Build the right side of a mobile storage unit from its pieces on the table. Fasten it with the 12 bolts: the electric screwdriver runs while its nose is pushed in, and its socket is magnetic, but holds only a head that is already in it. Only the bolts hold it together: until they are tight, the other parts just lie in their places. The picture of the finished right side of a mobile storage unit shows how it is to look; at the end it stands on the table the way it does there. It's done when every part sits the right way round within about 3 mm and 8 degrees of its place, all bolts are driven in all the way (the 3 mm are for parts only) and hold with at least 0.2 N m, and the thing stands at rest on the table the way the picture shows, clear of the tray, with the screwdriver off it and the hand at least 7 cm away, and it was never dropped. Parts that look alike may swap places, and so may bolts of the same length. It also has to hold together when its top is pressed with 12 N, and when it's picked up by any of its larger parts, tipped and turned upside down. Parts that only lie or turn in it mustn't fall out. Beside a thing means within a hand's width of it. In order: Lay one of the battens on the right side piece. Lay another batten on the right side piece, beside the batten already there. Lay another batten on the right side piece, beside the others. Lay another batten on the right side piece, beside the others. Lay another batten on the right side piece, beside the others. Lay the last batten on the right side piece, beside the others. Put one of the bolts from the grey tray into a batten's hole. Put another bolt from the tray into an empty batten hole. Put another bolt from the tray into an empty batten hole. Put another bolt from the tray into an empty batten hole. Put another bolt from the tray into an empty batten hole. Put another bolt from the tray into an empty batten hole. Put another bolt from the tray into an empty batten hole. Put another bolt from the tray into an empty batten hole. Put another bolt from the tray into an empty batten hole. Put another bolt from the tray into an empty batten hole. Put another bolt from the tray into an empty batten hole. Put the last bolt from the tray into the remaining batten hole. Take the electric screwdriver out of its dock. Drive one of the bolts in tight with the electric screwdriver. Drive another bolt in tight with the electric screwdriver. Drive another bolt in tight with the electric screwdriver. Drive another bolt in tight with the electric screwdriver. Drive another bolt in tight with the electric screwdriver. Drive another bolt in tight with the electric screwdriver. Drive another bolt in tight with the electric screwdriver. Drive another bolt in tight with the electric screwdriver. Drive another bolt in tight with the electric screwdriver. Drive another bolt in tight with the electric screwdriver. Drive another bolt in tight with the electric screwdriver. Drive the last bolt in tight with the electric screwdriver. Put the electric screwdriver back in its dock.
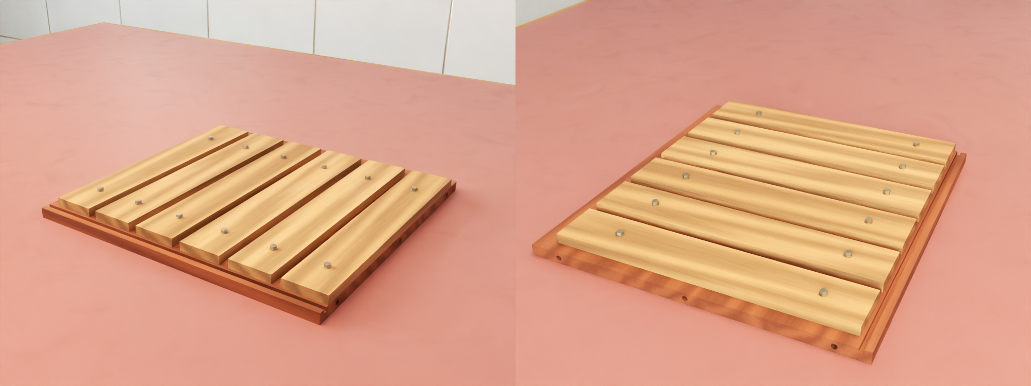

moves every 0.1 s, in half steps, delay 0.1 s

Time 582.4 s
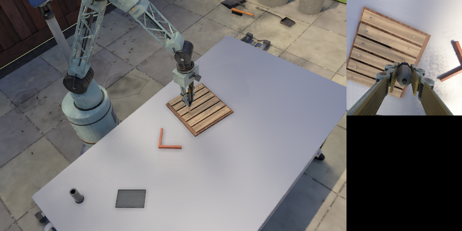C551 R492814528498600499435498424031e412640544

R498512501
hold
hold
R498508501
hold
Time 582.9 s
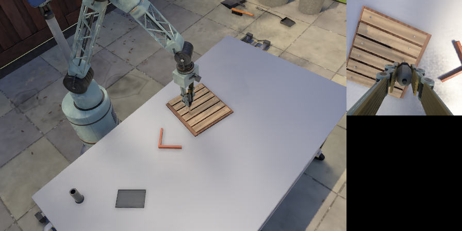C551 R492815528498600499435498424031e413640544

R500506500
R500506500
R500508500
R500508500
R500508500
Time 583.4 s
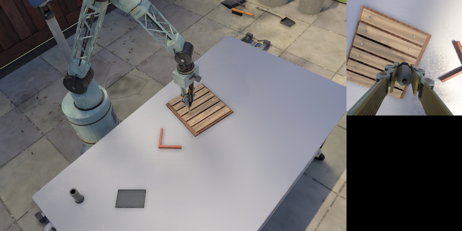C551 R492816528498600499435498424031e413640544

hold
hold
R500508500
hold
hold
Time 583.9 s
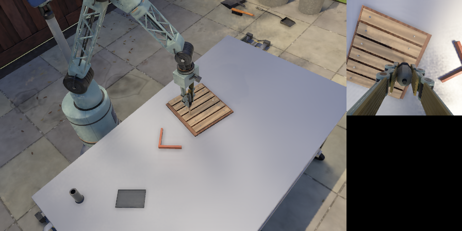C551 R492816528498600499435498424031e413641544

R500508500
hold
hold
hold
R500508500
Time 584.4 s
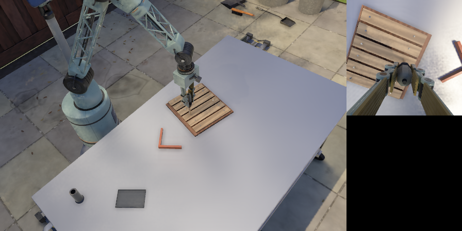C551 R492816528498600499435498424031e414641544

hold
R500510500
hold
hold
hold
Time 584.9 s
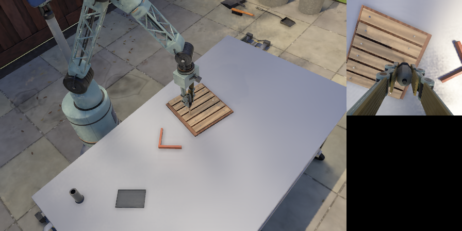C551 R492817528498600499435498424031e414641544

hold
hold
hold
hold
hold
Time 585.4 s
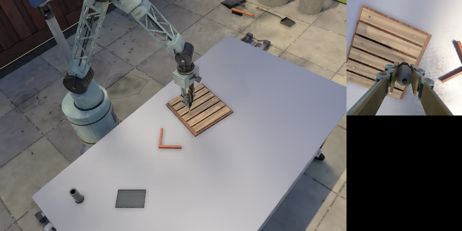C551 R492817528498600499435498424031e414641544

R498510501
hold
hold
hold
hold
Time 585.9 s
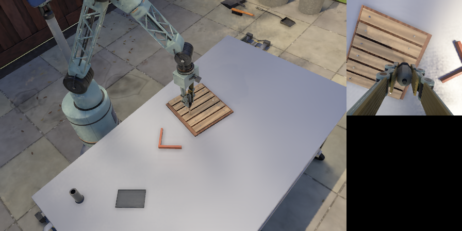C551 R492817529498600499435498424031e414641544

hold
hold
hold
R500510500
hold
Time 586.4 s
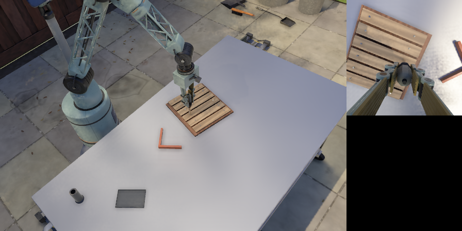C551 R492817529498600499435498424031e414641544

hold
hold
hold
hold
hold
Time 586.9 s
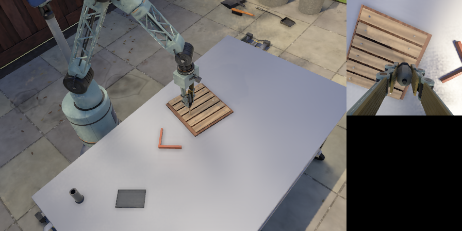C551 R492817529498600499435498424031e414641544

R500510500
hold
hold
hold
hold
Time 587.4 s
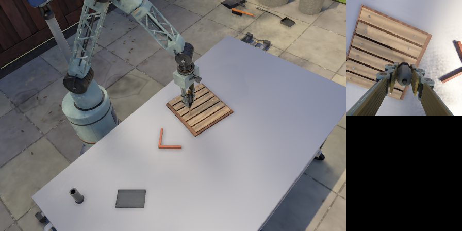C551 R492817529498600499435498424031e414641544

R498510501
hold
hold
R500510500
hold
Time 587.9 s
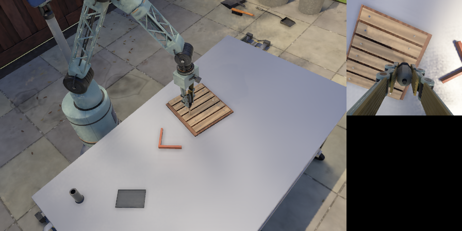C551 R492817529498600499435498424031e414641544

hold
hold
hold
hold
R500512500
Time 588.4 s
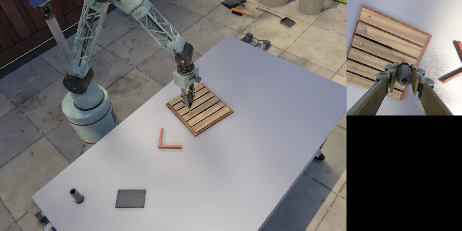C551 R492817528498600499435498424031e414641544

hold
R500510500
hold
R498510501
hold
